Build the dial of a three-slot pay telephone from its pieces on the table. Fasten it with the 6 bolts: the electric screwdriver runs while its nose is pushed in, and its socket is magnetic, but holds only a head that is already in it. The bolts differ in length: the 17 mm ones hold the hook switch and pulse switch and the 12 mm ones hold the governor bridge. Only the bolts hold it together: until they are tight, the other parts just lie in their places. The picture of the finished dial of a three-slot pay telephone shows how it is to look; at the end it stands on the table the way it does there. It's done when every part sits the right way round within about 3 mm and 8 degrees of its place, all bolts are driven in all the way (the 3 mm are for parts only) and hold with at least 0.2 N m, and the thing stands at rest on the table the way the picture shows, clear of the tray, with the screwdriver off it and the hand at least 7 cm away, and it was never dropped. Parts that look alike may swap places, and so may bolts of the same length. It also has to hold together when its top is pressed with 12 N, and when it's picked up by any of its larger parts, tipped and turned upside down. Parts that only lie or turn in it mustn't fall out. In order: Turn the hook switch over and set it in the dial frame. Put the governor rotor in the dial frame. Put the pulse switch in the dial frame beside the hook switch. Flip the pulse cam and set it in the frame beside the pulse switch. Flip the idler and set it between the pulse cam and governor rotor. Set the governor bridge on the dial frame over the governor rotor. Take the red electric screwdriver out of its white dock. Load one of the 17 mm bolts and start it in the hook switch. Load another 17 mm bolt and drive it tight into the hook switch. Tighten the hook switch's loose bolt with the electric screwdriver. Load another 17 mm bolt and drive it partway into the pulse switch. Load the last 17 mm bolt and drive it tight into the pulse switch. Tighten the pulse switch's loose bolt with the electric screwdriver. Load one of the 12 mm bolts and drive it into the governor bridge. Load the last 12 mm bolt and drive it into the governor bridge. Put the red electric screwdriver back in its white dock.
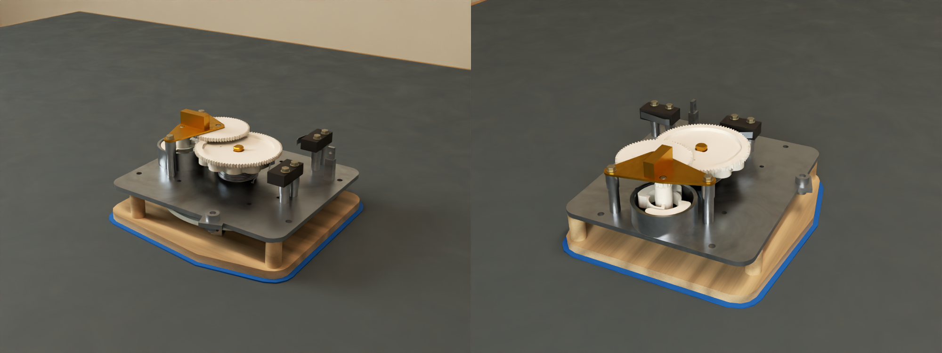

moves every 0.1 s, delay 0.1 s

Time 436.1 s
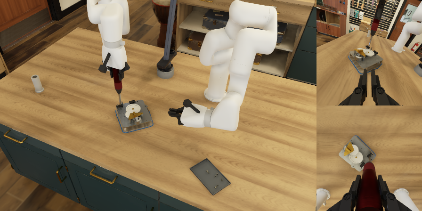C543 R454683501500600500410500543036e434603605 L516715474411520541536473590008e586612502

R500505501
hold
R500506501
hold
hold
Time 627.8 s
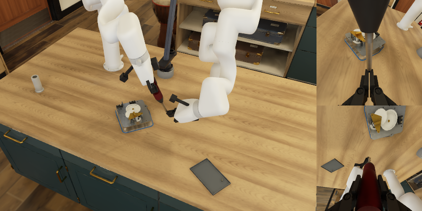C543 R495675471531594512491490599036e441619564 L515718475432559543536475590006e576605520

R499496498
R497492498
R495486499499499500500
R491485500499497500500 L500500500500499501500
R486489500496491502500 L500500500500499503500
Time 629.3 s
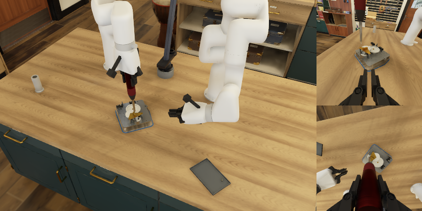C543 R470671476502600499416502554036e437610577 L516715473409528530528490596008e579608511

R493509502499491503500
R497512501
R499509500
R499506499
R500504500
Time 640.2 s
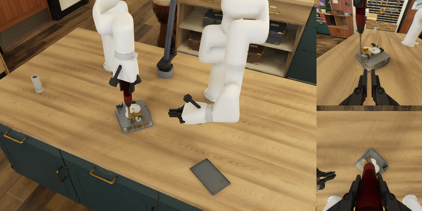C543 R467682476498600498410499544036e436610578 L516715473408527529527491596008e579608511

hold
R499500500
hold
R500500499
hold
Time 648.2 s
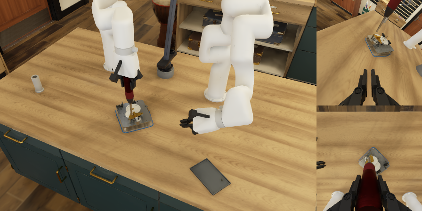C543 R470675476502600499410502543036e436610578 L529716455420552531505455589008e580608511

R536486493505499485500 L514505467515488475500
R540489492505498484500 L516505468515487474500
R538492491505498485500 L517504467513486474500
R530496493504499488500 L520505468511484474500
R520499494502500492500 L521505470510483475500
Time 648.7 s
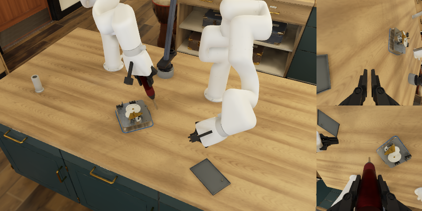C543 R489670472528596509412522541036e437616568 L538719437444576532459441569008e578610506

R511502496501500495500 L522504468509482474500
R503503499 L524505468507481474500
L525505469505480475500
L528505471503480476500
L530506471502479475500
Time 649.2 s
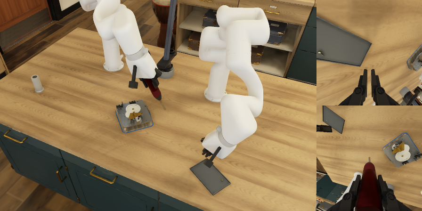C543 R493671470533594510413526542036e438618565 L551721420473592529415463538008e574615498

L529506473501481477500
L526509476499483479500
L519513481498486484500
L510518489499491490500
L506519496500496495500
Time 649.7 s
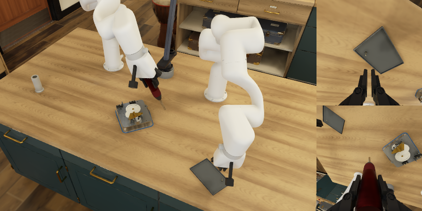C543 R493671471533594510413526542036e438618565 L564726407499597524400497508008e568622490

L501514499
L499509500
hold
hold
hold
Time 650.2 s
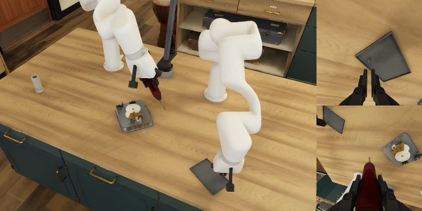C543 R493671470533594510413526542036e438618565 L565732407502597525400500506008e567625487

hold
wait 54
L500501499499501500500
L501502498497502500500
L500504496494503501503
L499506493491505502500
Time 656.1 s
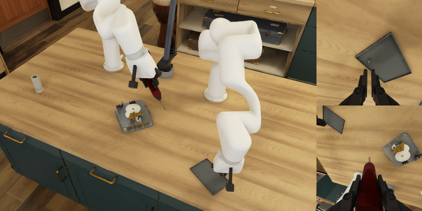C543 R493671470533594510413526542036e438618565 L565732406502597523400500508008e567624488

L499507492489506502500
L500507492488506501500
L500505493489506501500
L499503495492504501500
L500502497495502500500
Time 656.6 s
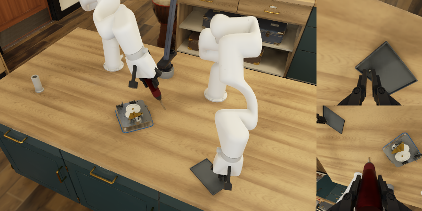C543 R493671470533594510413526542036e438618565 L565736402500600504402500518011e567621491

hold
hold
hold
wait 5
L500502500
L500504500
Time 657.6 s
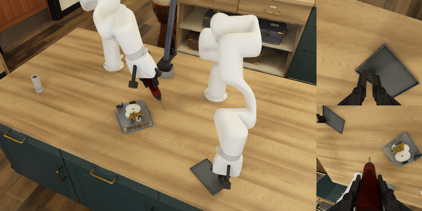C543 R493671471533594510413526542036e438618565 L565736402500600500402501520011e568620492

L500505500
L500505499
L500504499
L500503500
L500502500
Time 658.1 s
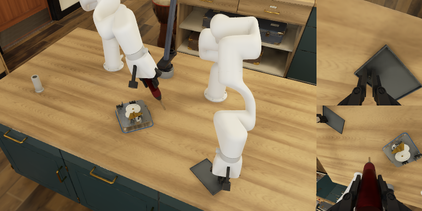C543 R493671470533594510413526542036e438618565 L565739401500600500402500520011e567621491

L500503500
L500500500
hold
hold
hold
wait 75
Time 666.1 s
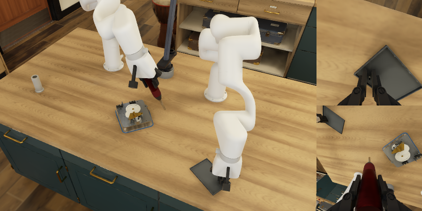C543 R493671470533594510413526542036e438618565 L565739401500600500402501520011e567621491

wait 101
L499500500
L498500501
L498501501
L499502500
L501502500
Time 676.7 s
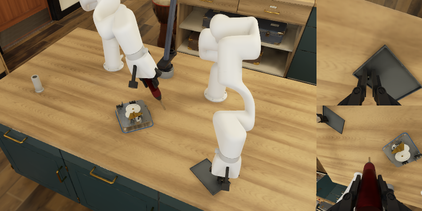C543 R493671470533594510413526542036e438618565 L564739402501600500402501520011e567621491

L501502500
L500502500
L500500500
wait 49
L500500500500500500495
L500500500500500500495
L500500500500500500495
L500500500500500500493
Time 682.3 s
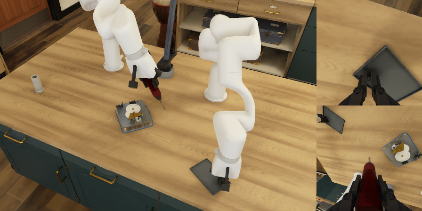C543 R493671470533594510413526542036e438618565 L564740402500600500402501520007e567622490

hold
hold
L500499500
L500498500
L499496500
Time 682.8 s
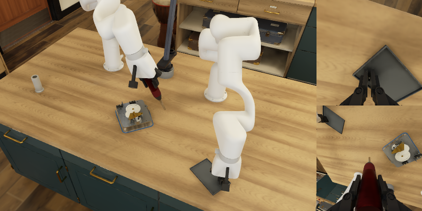C543 R493671470533594510413526542036e438618565 L564740402500600500402501520006e567622490

L498495499
L495495498
L492497498
L491499498
L491502498
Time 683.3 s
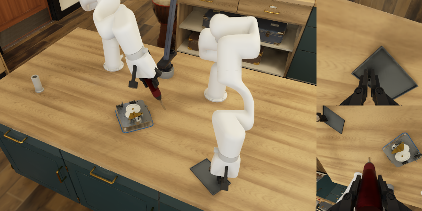C543 R493671470533594510413526542036e438618565 L562737401500600500402501520006e567621491

L494503499
L496504500
L500504500
L500503500
hold
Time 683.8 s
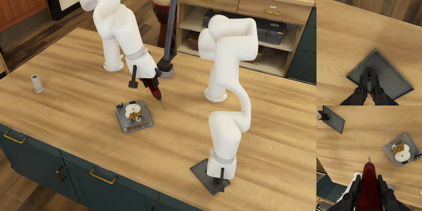C543 R493671470533594510413526542036e438618565 L559739401501600500402501520006e566622490

L500500500
L500500500500500500515
L500500500500500500505
hold
hold
hold
